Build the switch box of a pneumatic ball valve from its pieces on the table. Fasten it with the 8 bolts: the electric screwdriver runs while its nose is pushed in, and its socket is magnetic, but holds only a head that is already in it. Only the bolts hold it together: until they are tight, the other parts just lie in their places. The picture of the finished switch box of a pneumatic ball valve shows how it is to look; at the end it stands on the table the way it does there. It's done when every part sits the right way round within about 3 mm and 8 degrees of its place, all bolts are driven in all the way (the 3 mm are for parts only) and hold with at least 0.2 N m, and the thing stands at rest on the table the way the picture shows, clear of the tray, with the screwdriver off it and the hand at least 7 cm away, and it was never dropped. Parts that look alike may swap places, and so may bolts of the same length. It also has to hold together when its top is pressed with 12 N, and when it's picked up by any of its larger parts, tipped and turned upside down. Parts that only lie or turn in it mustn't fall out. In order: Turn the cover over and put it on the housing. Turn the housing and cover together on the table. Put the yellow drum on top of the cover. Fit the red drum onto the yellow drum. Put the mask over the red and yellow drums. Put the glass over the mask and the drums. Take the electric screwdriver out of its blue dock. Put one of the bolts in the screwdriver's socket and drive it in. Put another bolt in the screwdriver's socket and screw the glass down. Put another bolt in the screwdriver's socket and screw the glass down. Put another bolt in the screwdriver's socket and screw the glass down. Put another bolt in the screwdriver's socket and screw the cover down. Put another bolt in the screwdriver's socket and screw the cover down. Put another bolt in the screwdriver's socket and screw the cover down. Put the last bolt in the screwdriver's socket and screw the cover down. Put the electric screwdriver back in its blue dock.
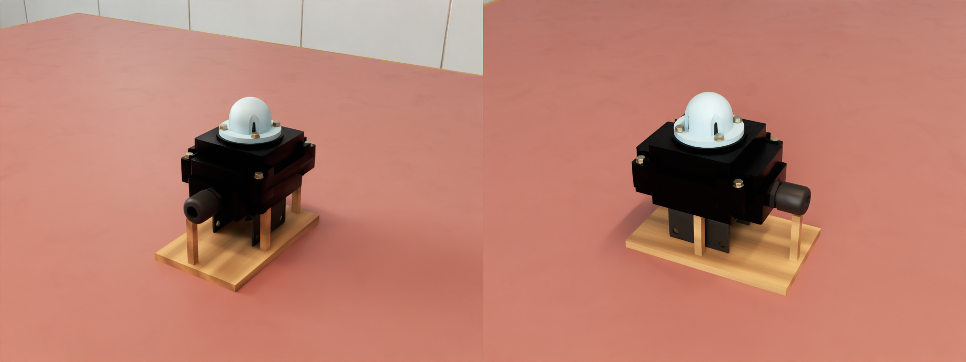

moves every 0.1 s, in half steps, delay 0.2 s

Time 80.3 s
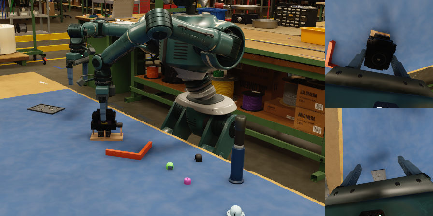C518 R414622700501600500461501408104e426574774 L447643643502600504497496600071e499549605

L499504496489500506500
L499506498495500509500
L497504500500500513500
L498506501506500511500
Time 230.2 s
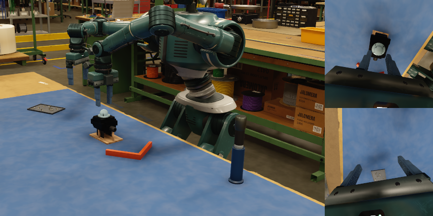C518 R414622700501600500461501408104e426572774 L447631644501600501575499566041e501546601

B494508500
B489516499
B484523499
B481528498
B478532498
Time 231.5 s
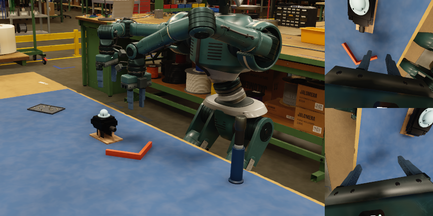C518 R447622691500600500460501408104e460572765 L480631635500600501576499565041e534546592

hold
hold
hold
hold
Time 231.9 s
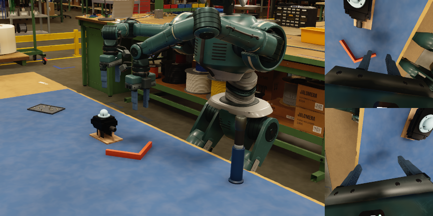C518 R450622690501600500460501408104e463572764 L482631635501600501576499565041e537546591

hold
hold
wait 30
R497500503 L503498497500498500516
R489498515 L513494487500496500500
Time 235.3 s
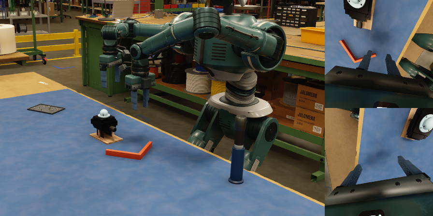C518 R450622690501600500460501408104e463572764 L482631635501600501576499565041e537546591

R476498530 L527488470500490500500
R460498546500498500500 L546478449500484500500
R454500554 L560468435500478500500
R462500545 L571466429500474500500
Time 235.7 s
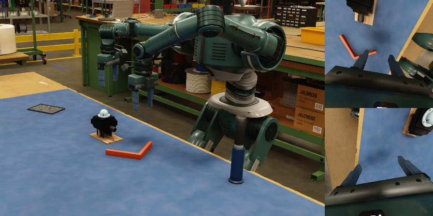C518 R446622695501600500460500408104e464572766 L486629630500600501572499569057e539544588

R474500529 L577464429499472498500
R487500513 L575466428499472498500e590464455
L574466426500472497500
L576468425500472497500
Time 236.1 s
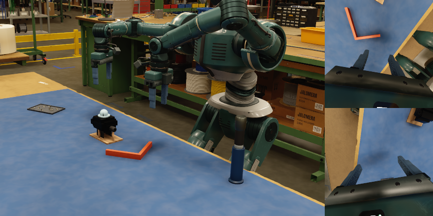C518 R439622703501600500461500408104e468572772 L502622615500600501558499581057e555537576

R500500500 L577468424499474498500
L577470424499474498500
L576470425499472498500e613518464
L574470426499472498500
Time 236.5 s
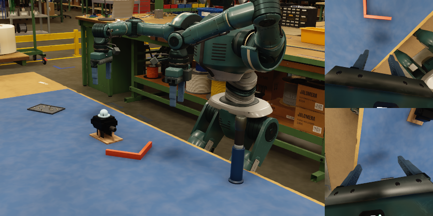C518 R439622703501600500461500408104e469572772 L518615599500600501541499591057e577532567

R500500500 L574468423499472498500e615546473
L574470423499474498500
L574472423499474498500e605558492
L573472422499472498500
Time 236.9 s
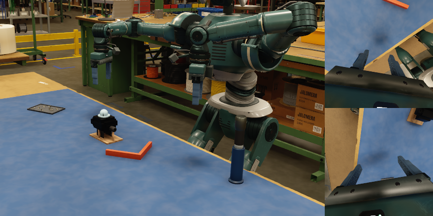C518 R439622703501600500461500408104e469572772 L533608584500600501522499598057e601538561

L572476420499472498500
L575484418499472498500
L573498419499474498500
L563514432500478497500
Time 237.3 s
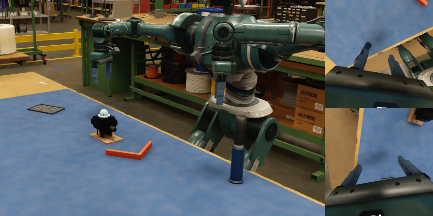C518 R439622703501600500461500408104e469572772 L549603567499600501502499600057e622550560

R500500500 L549524449500482497500
L528524472499490498500
L514518486499496498500
hold
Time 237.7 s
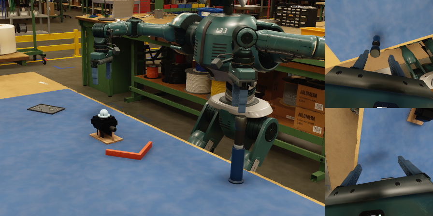C518 R439622703501600500461500408104e469572772 L561606555500600501487499599057e635561563

hold
hold
hold
hold
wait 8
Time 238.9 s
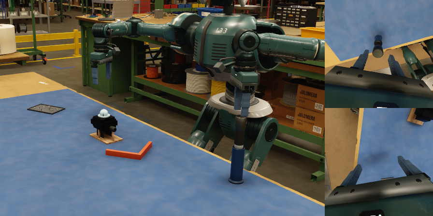C518 R439622703501600500461500408104e469572772 L562608554500600501486499599057e636563564

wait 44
L500502500
L500506500
L502514499
L502528496
L502540496
L502554496
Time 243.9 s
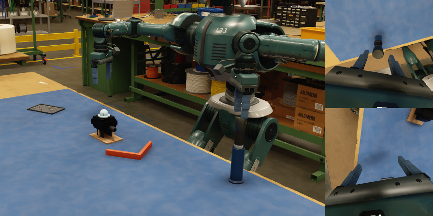C518 R439622703501600500461500408104e469572772 L562610554500600501486499599057e636564564

L503564497
L502566499
L498558501
L498540501
